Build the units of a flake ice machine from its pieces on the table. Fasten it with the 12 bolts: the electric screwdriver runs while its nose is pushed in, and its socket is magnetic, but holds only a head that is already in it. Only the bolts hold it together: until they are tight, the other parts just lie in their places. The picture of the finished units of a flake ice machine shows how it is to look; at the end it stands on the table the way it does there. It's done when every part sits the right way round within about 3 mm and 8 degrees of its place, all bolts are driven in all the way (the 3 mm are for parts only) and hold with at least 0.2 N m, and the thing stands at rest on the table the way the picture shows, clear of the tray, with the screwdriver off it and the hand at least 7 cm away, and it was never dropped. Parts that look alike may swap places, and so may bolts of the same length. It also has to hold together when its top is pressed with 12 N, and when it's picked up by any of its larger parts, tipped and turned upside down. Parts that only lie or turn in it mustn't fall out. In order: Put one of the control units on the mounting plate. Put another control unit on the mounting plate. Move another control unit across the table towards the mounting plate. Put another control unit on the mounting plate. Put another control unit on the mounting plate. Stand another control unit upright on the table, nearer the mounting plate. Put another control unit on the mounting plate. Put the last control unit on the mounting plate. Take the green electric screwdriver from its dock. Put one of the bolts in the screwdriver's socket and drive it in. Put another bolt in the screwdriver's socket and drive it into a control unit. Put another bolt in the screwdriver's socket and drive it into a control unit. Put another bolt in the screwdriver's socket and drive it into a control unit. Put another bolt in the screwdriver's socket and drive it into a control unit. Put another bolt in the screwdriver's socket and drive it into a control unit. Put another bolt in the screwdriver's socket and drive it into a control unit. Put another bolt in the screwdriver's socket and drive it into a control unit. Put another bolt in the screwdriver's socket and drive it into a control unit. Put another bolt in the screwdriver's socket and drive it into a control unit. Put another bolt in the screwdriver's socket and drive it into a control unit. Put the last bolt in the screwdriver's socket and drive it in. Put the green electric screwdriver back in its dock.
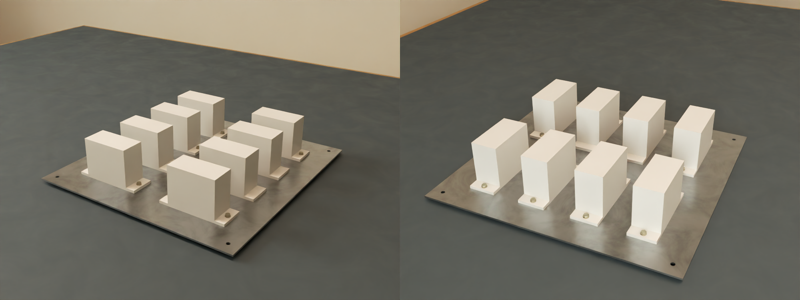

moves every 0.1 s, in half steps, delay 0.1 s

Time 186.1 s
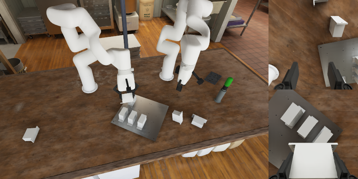C546 R491677405507595470404499473066e405577474 L573665416500600500440500420055e590580519

R541518524535458516500
R538522523533460520500
R536526523533460523500
R534524521531460524500
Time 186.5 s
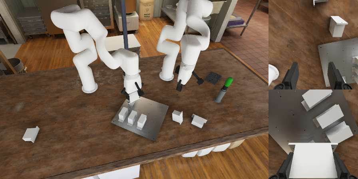C546 R500680410501600496417499444066e416576463 L573665416500600500440500420055e590580519

R536522520528462526500
R536522520525462529500
R536528520525460532500
R533536517522462531500
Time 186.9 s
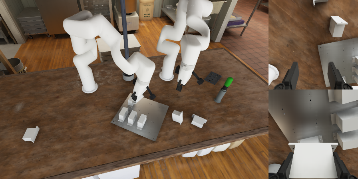C546 R507686415480597515438499421066e434581452 L573665416500600500440500420055e590580519

R525546513515470526500
R515558509508482517500
R507556502503492508500
R503546500
